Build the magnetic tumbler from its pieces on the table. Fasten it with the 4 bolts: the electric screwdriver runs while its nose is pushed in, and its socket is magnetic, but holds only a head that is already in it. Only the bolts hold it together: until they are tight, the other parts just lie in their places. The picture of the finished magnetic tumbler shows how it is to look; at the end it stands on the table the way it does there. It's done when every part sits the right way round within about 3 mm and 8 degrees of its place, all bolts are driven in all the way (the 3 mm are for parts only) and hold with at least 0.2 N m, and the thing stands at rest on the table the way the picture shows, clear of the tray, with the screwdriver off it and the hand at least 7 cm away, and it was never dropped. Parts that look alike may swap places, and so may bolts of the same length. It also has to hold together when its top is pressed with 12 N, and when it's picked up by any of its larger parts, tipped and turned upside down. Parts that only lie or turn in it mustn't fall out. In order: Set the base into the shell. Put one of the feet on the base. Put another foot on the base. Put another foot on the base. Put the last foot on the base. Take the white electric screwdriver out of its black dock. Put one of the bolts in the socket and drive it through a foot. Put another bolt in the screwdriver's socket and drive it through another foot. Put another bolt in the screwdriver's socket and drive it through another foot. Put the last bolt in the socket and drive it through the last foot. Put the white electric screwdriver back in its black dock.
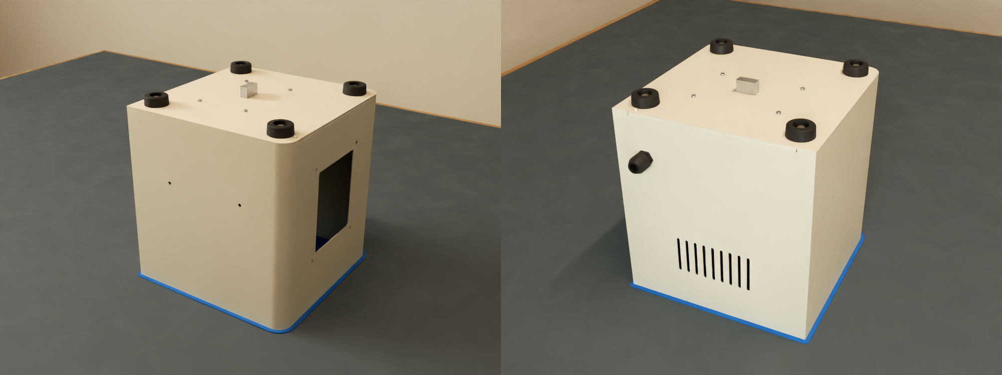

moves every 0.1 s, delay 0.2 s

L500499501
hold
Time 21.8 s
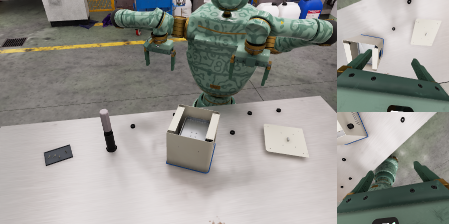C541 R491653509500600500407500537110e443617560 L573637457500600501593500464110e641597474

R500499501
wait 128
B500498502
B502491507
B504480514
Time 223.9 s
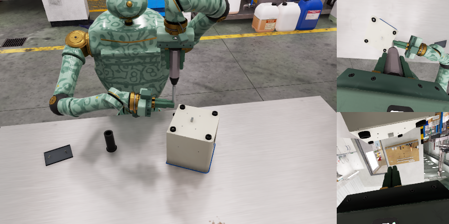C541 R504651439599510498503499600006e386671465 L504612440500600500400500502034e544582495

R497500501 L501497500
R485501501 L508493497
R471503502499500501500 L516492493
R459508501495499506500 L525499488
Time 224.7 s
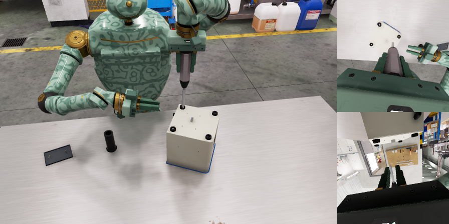C541 R487654439598517497502506600016e371670468 L514613434500600500400500502034e545583494

R450521496487494519496 L532522484
R449522496487493519500 L528523487
R447522497487492518500 L523522491
R448521498487492518500 L514518495
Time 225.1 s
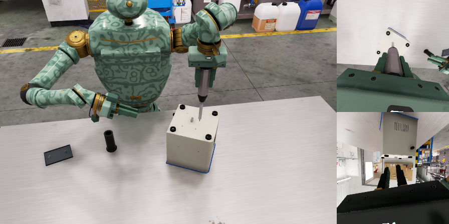C541 R466662438591541498491525596014e355661472 L529622426500600500400500502034e551589491

R449522498488491519500 L507513498
R449523498489490519500 L503506500
R449523497489489518503
R449522496490488518500
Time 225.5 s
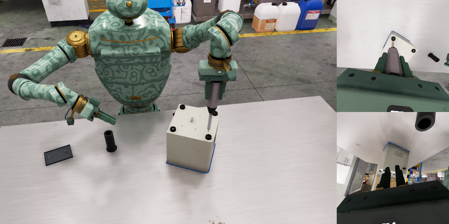C541 R444672437578563498472538588014e343653479 L536631423500600500400500502034e555594490

R449522496491488519500
R448522497492488519496
R448523497493487519494
R448525497493487519500
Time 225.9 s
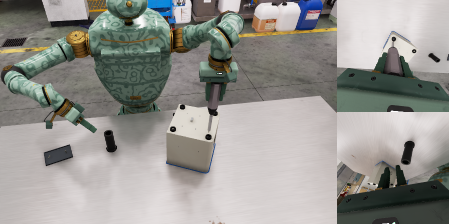C541 R420683435557582498445539574017e335646486 L537632423500600500400500502034e556595490

R448526498494486519504
R448527498495485518500
R449528497496485518500
R450529498497486519500e496494505
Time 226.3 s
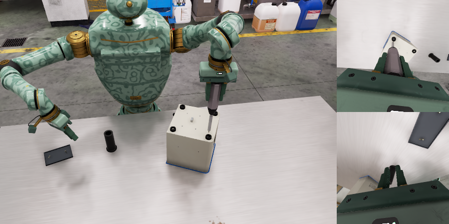C541 R401692434537593499425530559014e332644489 L537632423500600500400500502034e556595490

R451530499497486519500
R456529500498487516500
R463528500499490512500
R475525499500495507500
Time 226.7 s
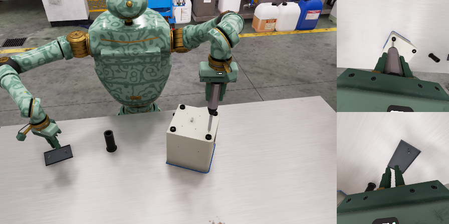C541 R380705434512599499409511540011e330642492 L537632423500600500400500502034e556594490

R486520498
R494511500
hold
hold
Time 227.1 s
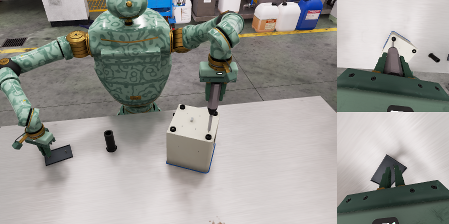C541 R368716433501600500405501531011e330644493 L537632423500600500400500502034e556594490

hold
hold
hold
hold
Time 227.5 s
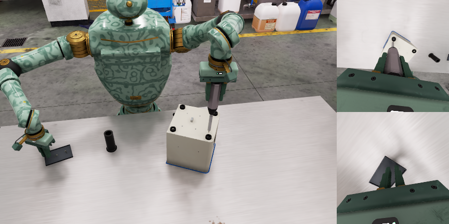C541 R368717433500600500405500531011e329645493 L537632423500600500400500502034e556594490

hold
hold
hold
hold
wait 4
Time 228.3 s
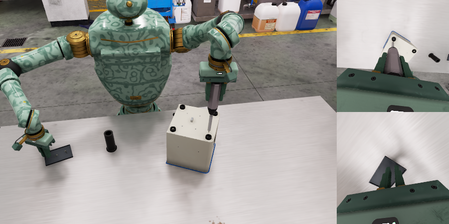C541 R368717433500600500405500531011e329645493 L537632423500600500400500502034e556594490

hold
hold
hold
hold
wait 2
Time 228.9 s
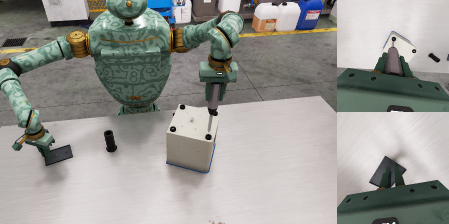C541 R368717433500600500405500531011e329645493 L537632423500600500400500502034e556594490

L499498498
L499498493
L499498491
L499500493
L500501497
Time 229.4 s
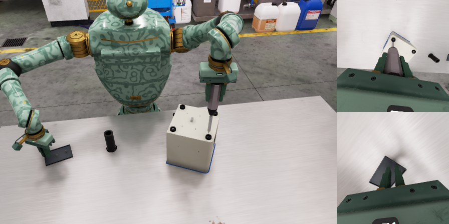C541 R368717433500600500405500531011e329645493 L536632421500600500400500502034e554595489

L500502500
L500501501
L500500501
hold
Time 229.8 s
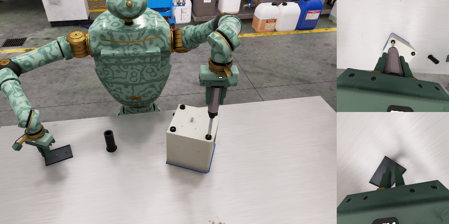C541 R368717433500600500405500531011e330645493 L536633419500600500400500502034e552595487

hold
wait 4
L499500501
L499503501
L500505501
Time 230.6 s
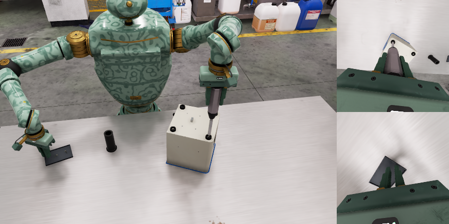C541 R368717433500600500405500531011e329645493 L536633419500600500400500502034e553596487

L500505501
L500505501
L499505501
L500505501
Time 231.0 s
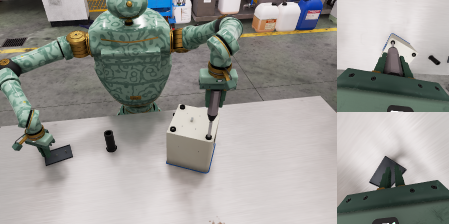C541 R368717433500600500405500531011e329645493 L536636419500600500400500502034e554597487

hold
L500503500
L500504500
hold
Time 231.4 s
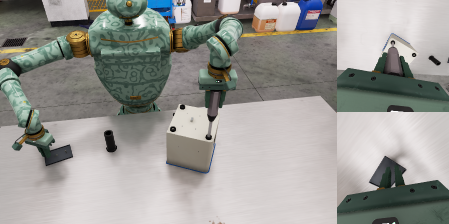C541 R368717433500600500405500531011e330645493 L536637419500600500400500502034e554597487

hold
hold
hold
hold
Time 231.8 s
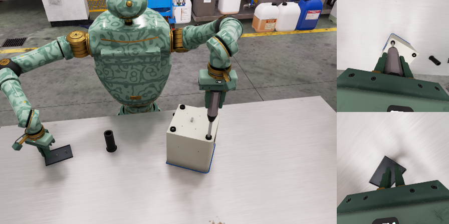C541 R368717433500600500405501531011e330645493 L536637419500600500400500502034e554597487

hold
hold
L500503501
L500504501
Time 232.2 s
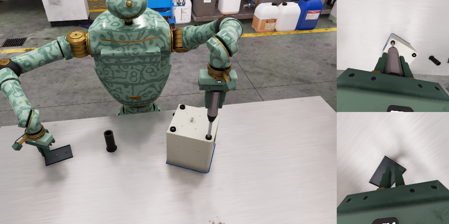C541 R368717433500600500405501531011e330645493 L536637419500600500400500502034e554597487

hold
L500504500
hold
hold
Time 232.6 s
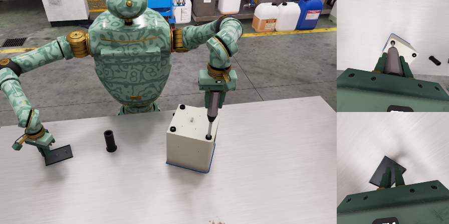C541 R368717433500600500405501531011e330645493 L536637419500600500400500502034e555597487

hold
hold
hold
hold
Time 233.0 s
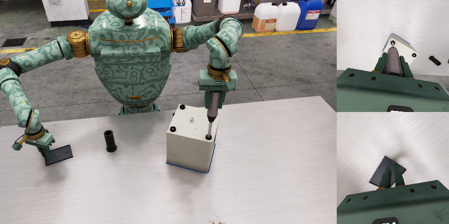C541 R368717433500600500405501531011e330645493 L536637419500600500400500502034e555598487

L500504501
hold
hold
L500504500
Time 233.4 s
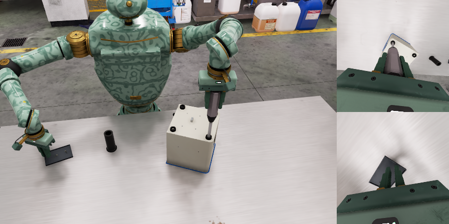C541 R368717433500600500405501531011e330645493 L536638419500600500400500502034e555598487

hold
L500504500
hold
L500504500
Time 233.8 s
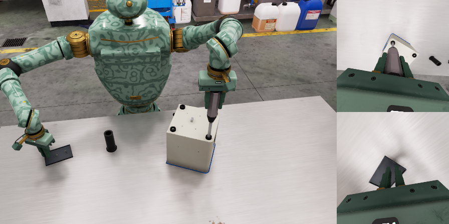C541 R368717433500600500405501531011e329645493 L536638419500600500400500502034e555598487

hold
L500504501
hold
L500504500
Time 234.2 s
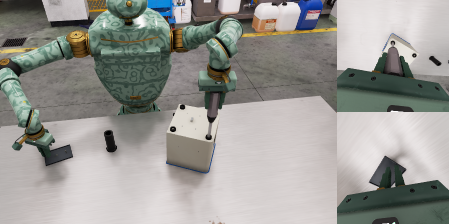C541 R368717433500600500405501531011e330645493 L536638419500600500400500502034e555598487

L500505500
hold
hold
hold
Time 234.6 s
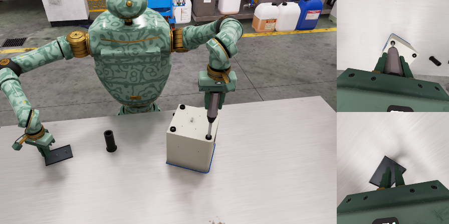C541 R368717433500600500405501531011e329645493 L536638419501600500400501501034e555598487

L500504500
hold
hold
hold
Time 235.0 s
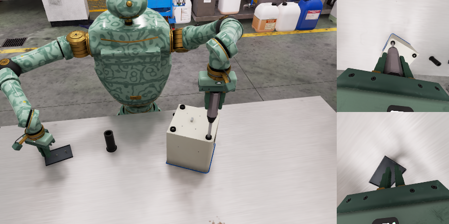C541 R368717433500600500405501531011e330645493 L536638419500600500400500501034e555598487

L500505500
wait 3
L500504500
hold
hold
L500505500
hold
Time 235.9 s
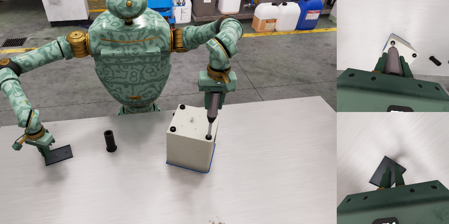C541 R368717433500600500405501531011e330645493 L536638419500600500400500502034e555598487

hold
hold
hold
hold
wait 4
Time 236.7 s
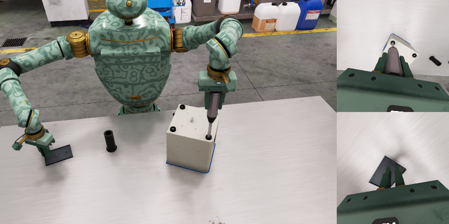C541 R368717433500600500405501531011e329645493 L536638419501600500400501502034e555598487

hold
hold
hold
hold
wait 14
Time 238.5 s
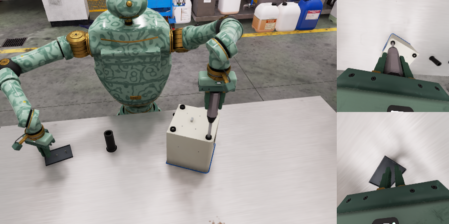C541 R368717433500600500405501531011e329645493 L536638419501600500400501502034e555598487

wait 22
R504499501500504500500
R509498503500509500503
R508498503500515500500
R505500501500520500495
